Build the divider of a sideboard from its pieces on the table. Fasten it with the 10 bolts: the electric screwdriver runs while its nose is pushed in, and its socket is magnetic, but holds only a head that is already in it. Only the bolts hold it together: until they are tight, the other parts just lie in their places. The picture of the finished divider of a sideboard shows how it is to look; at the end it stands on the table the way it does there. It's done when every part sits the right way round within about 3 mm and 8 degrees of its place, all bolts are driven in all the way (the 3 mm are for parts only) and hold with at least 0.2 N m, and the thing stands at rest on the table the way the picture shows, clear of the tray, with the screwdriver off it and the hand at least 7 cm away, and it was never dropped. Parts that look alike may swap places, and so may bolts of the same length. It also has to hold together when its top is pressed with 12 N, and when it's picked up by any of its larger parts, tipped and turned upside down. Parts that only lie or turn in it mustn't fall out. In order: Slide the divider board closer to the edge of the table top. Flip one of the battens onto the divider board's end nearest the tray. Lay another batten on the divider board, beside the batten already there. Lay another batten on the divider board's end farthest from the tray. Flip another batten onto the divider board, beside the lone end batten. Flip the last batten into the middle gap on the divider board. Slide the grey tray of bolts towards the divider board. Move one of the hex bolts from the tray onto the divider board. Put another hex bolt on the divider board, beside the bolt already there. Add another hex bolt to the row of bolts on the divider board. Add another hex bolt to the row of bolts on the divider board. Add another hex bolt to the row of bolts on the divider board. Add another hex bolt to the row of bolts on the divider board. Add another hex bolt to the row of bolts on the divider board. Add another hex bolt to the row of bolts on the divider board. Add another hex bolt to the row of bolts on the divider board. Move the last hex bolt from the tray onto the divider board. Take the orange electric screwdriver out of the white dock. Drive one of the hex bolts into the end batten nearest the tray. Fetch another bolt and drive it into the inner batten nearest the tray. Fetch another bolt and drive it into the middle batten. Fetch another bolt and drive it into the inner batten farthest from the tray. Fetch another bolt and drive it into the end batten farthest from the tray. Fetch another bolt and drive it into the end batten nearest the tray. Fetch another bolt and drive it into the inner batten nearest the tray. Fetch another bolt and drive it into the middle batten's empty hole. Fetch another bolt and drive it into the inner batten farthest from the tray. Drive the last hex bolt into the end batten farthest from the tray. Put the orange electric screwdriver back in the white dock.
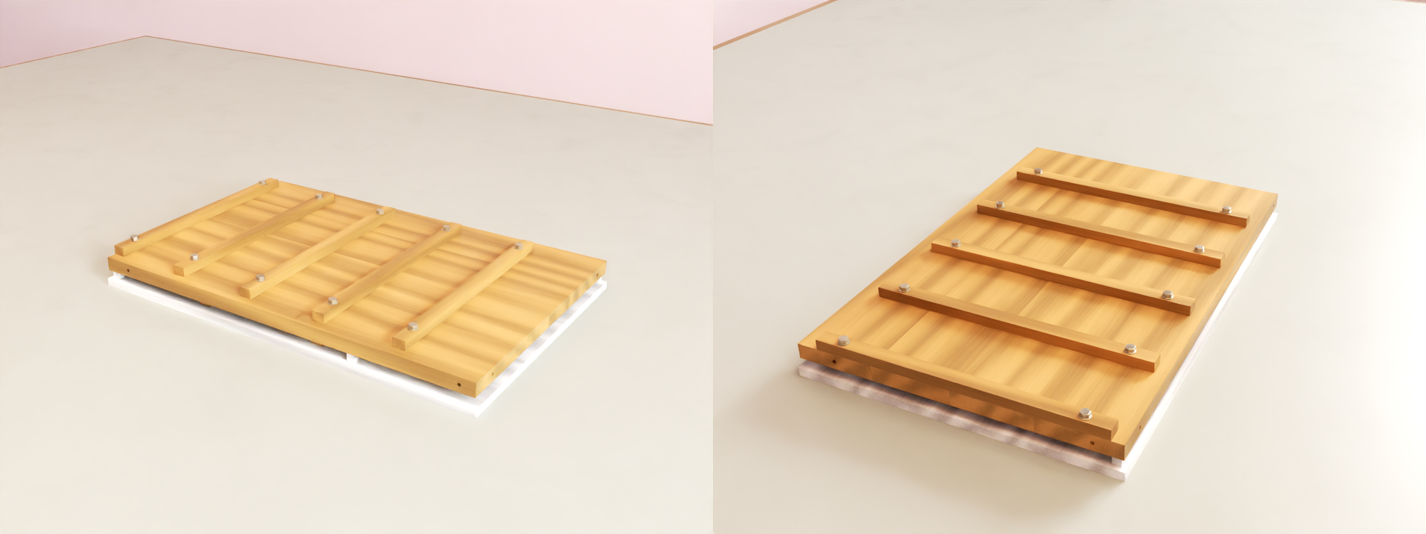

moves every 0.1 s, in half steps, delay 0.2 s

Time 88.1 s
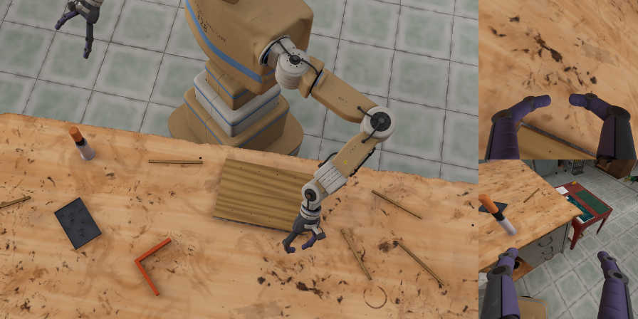C568 R377878504447567449431500572126t500426646i500574647e399814589 L557922340485581443411463472024t500523630i500482630e608847414

Lt500500503i500494504
hold
hold
Lt500503501
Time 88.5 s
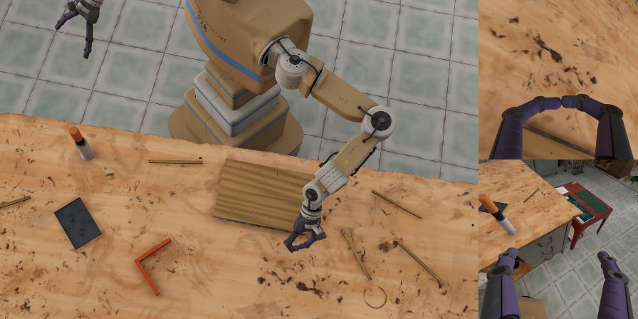C568 R377878504447567449431500572126t500426646i500574647e399814589 L557922340484580443411463472004t500514627i500493626e609847415

B498502502
B492510511
B484519523
L509502500500500500500 B477527532
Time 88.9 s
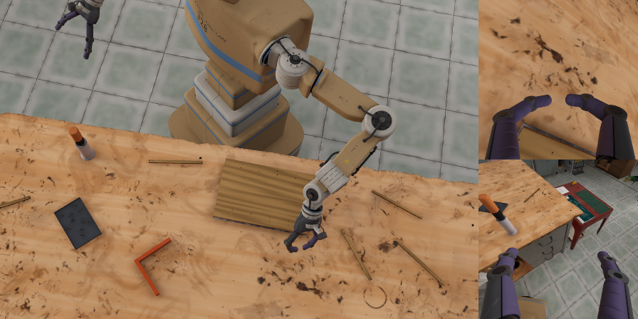C568 R377879503447567448430500571126t500426646i500574647e400814588 L559922340485580442411463472019t500519630i500483631e610847415

B473533538
B471535540
B474530536
L495494503 B479524530
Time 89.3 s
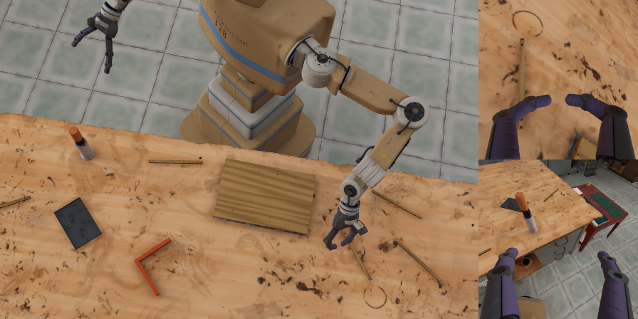C568 R396878486453567443423500564126t500426646i500574647e408813575 L593922343491580441415463463019t500519630i500482631e633847422

B488515518
hold
hold
hold
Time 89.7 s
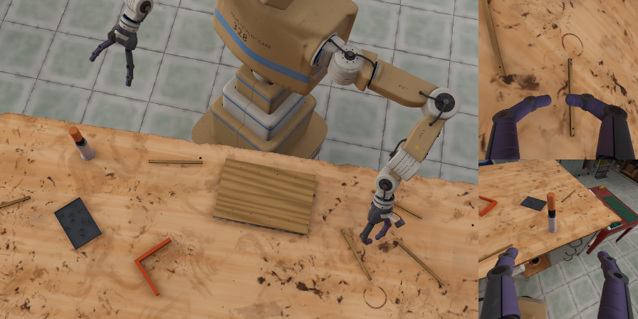C568 R410878476457567440419500558126t500426646i500574647e417814564 L617922347495580441418463457019t500519630i500482631e653847430

hold
hold
hold
hold
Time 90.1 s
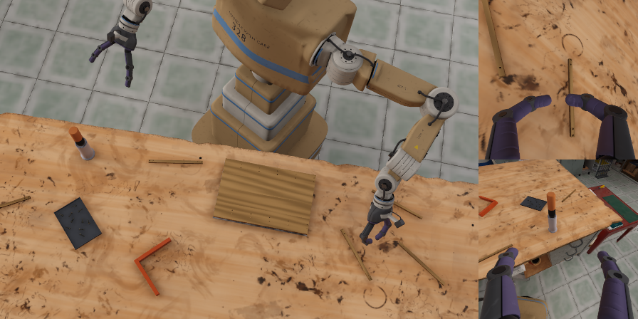C568 R410878476457567440419500558126t500426646i500574647e417814563 L617922347495580441418463457019t500519630i500482631e654847430

hold
hold
hold
hold
hold
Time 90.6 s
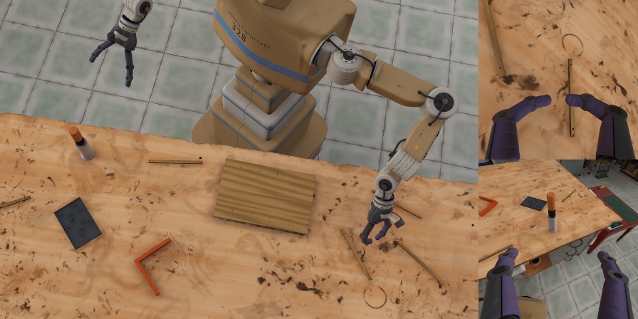C568 R410878476457567440419500558126t500426646i500574647e417814563 L617922347495580441418463457019t500519630i500482631e654847430

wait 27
L496498500501500497500
L489500496504502491500t500499500
L482506491508502485500
L475512486510502479500
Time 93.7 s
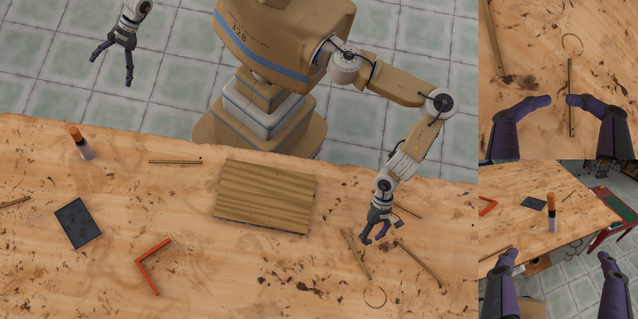C568 R410878476457567440419500558126t500426646i500574647e417814563 L616923347496581441417465457019t500519630i500482631e653846429

L469516482512502476500
L465518480513502473500i500501500
L466518481513502473500
L470518486512502476500
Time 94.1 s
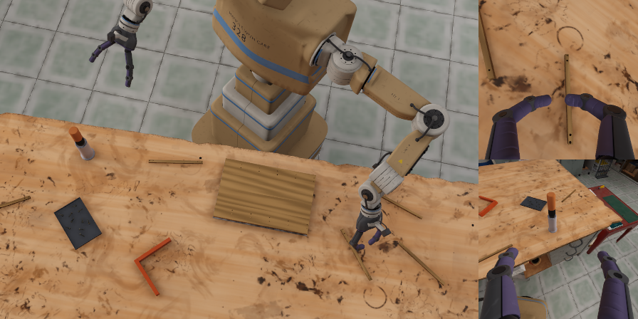C568 R410878476457567440419500558126t500426646i500574647e417814563 L611927343508585448412482457018t500518630i500482631e645846416

L480518492509502482500
L487520497504502489500
L496518500
L503514501502500499500
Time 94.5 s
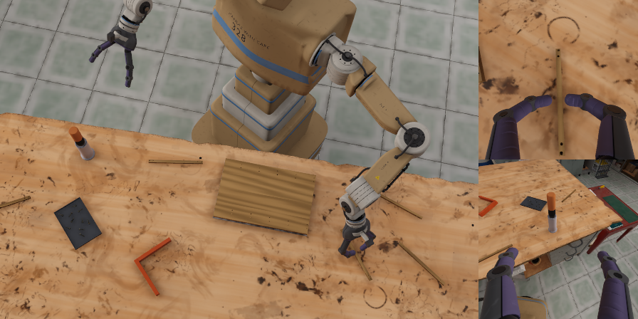C568 R409878476457567440419500558126t500426646i500574647e417814563 L606932340521587455410499457018t500518630i500483631e631847403

L501510502
hold
hold
hold
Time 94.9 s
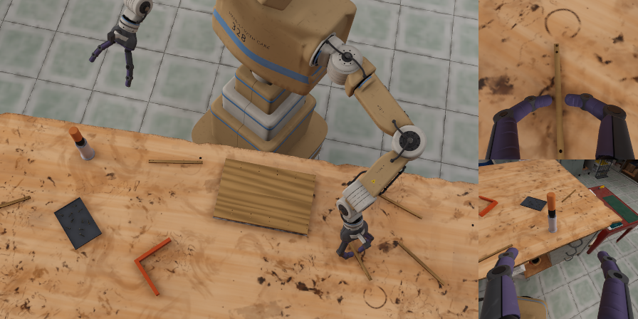C568 R410878476457567440419500558126t500426646i500574647e417814563 L605935340521587456409501458018t500518630i500483631e629848401

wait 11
L501498502
hold
L500498500
L500498500
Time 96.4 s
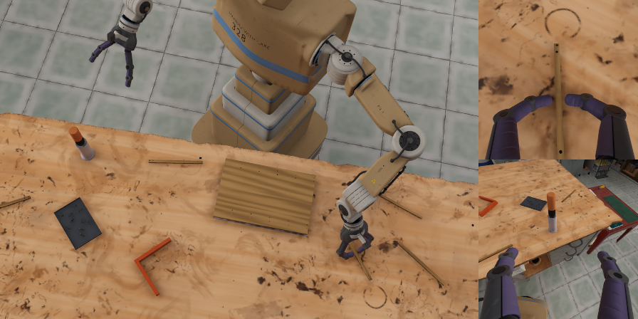C568 R410878476457567440419500558126t500426646i500574647e417814563 L606935340521587456409501458018t500518630i500483631e629848401

hold
L499498503
L499500503
hold
hold
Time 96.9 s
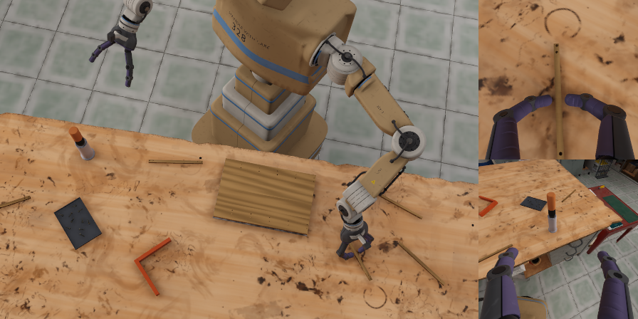C568 R410878476457567440419500558126t500426646i500574647e417814563 L606936340521587456409501458018t500518630i500483631e629848401

hold
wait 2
Le501510502
hold
hold
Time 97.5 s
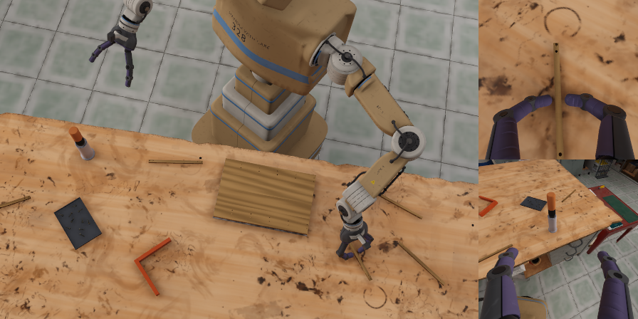C568 R410878476457567440419500558126t500426646i500574647e417814563 L605936340521587455409500458018t500518630i500483631e628848401

L501496502
L501498502
hold
L499498503
L499498503
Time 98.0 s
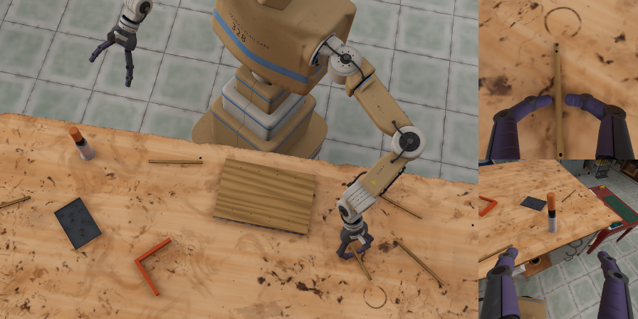C568 R410878476457567440419500558126t500426646i500574647e417814563 L606936340521587456409501458018t500518630i500483631e629849401

L499498503
L501498502
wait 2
L499498503i500499500
hold
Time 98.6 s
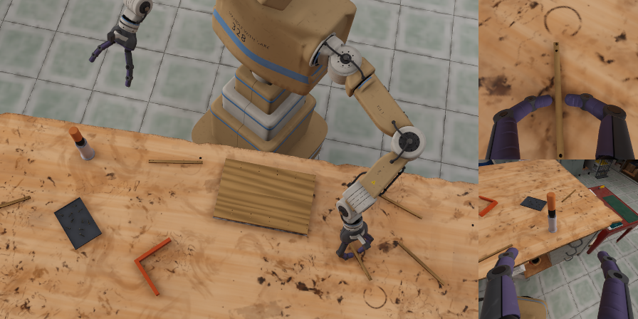C568 R409878476457567440419500558126t500426646i500574647e417814563 L606937340521587456409501458017t500518630i500483631e629849401

Le501512502
Li500501500
Lt500498499i500504498
Lt500497499i500506498
L501498502t500497499
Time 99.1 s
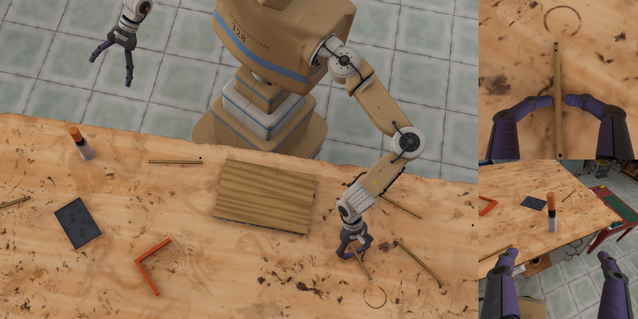C568 R409878476457567440419500558126t500426646i500574647e417814563 L605937340521587456409501458017t500518630i500483630e629851401

Lt500497499
Li500503499
Lt500498500i500501500
Lt500498500i500502500
L501498502t500498500i500502500
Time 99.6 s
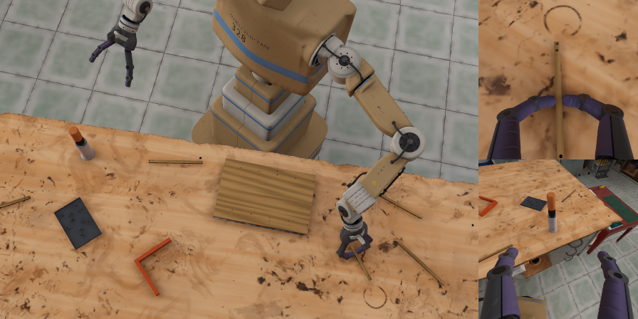C568 R410878476457567440419500558126t500426646i500574647e417814563 L605937340521587456409501458008t500514628i500489628e629851402

Lt500498500i500503500
Lt500498500
Li500503499
Lt500497500i500503499
hold
Li500504499
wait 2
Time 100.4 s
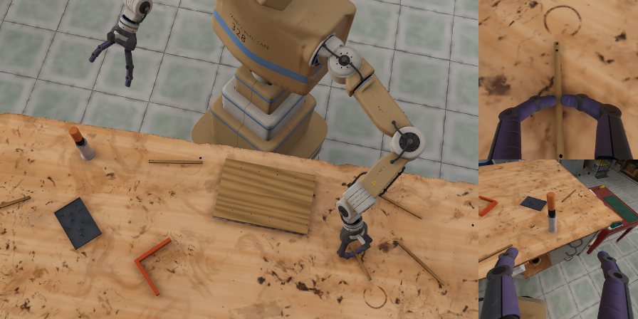C568 R409878476457567440419500558126t500426646i500574647e417814563 L605937340521587455409501458004t500511629i500490629e629851402

L501500502
Li500504498
Le501516502
hold
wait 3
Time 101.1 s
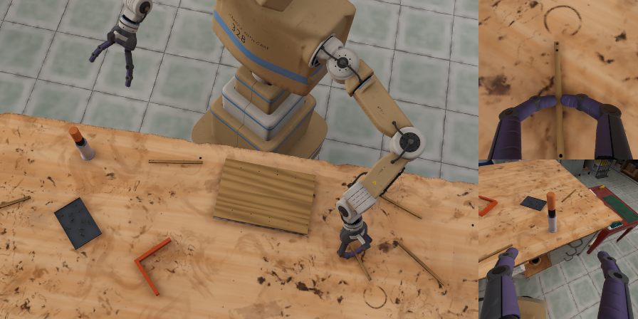C568 R409878476457567440419500558126t500426646i500574647e417814564 L605937340521587456409500458004t500511629i500490629e630853402

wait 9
Rt500503500i500497500
R503498501499500498500t500505502i500492503 L501496502
R506500499497500495500t500516505i500476506 L502494504
R512502494495498491500t500524505i500463505 L501484502
R517506489493496486500t500529503i500456501 L498472501t500497498i500505498
R522508486491496482500t500519500i500470498 L492462506498502501500
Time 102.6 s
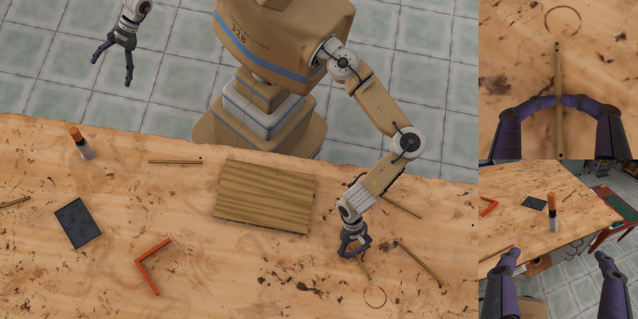C568 R410879475458568439419502558117t500432648i500566649e417815564 L606937340521587456409501458004t500511630i500490629e630852402

R524510486489496479500t500516497i500478494 L484458513500504504500
R525510483489496479500t500486495i500526495 L467462523503508510500
R526512480488494477500t500481496i500526497 L448468535503514514500
R524512481488494477500t500490497 L432476543503518519500
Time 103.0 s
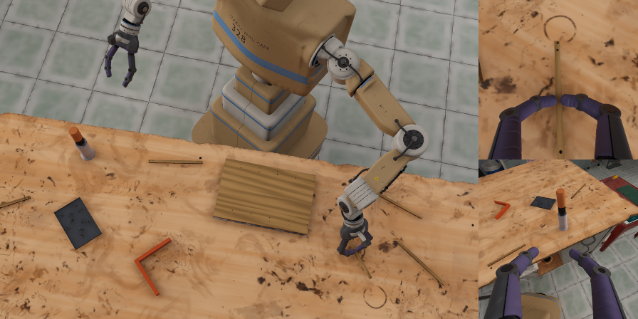C568 R415881472468568435418515556046t500461651i500524650e416819566 L604930341519587455409499459004t500511629i500491630e631850403

R523512484488494477500t500503498i500504498 L421482551505522522500
R523512484487496479500t500509499 L419484557505522524500
R523512484487496479500t500505500 L420482563504522525500t500497499
R525510483488494477500t500513500i500484499 L422480562505522527500
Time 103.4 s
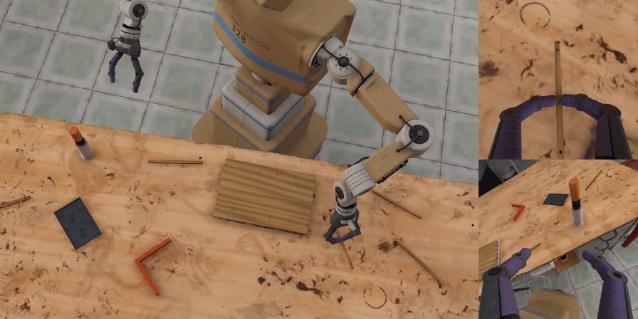C568 R420884467482567428421533551082t500449646i500548647e414825568 L589925349502590455405488471004t500511629i500491630e634848405

R527510482488494477500t500519498i500473496 L422480559506522526500
R525508483488496477500t500524496i500467493 L421480556506522526500t500496498
R524508481488496477500t500522493i500469489 L417482553507522528500
R523508479489494479500t500512495i500483493 L417484553507522528500
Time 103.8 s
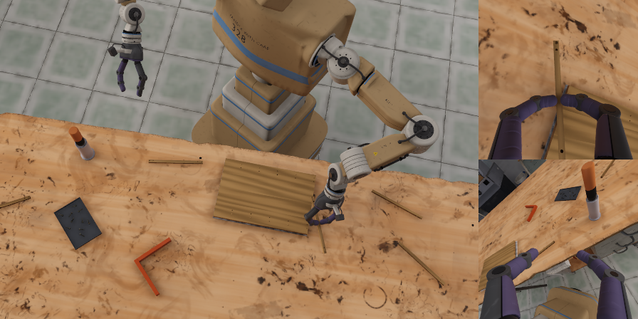C568 R426886462495563422426550545053t500463646i500533646e413830569 L572921362479589460405471485003t500511630i500491630e637847407

R525510478489494479500t500509494i500488489e495518491 L417484553508522529500
R525512478488496477500t500502497i500499493 L416482556508522529500
R524512481488496477500t500493498i500514495 L422482558505522529500
R524510481486494478500t500476505i500513498 L421482556505520529500i500506497
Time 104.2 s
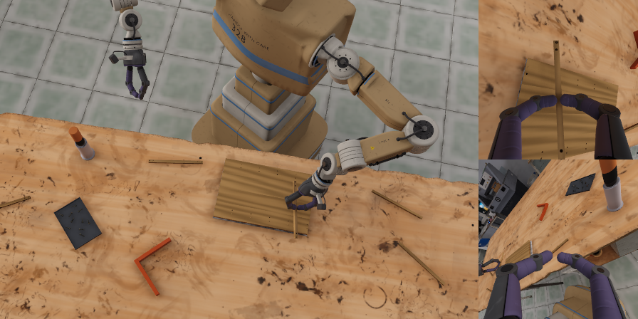C568 R431889457508556418434565538004t500484639i500505635e412835568 L553918374456585469411454498003t500511630i500491630e637847407

R524512481487494479500t500483505i500504497 L418482555508520529500
R524512481489496479500t500498502i500490493 L416484556509518531500e478512484
R524510481489496479500t500517495i500481488 L418486555509516531500
R527512482488496477500t500519493i500483488 L415486554507516532500
